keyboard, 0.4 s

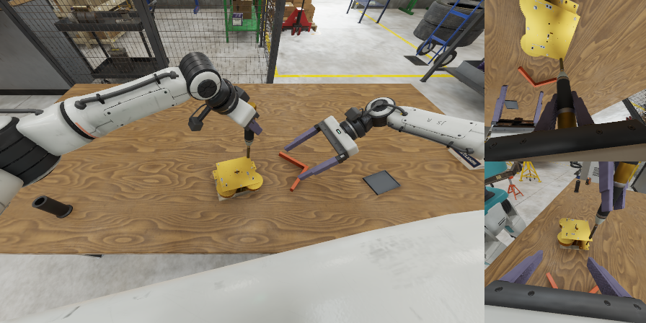R 177 448 326, -75 64 -16, -21 0 98, 110. L 36 362 399, 43 81 39, -67 0 74, 32. Base. Head -12 54. Camera 577, 0 81 59, 100 0 0

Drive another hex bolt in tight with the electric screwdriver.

L> d1 f8 x10
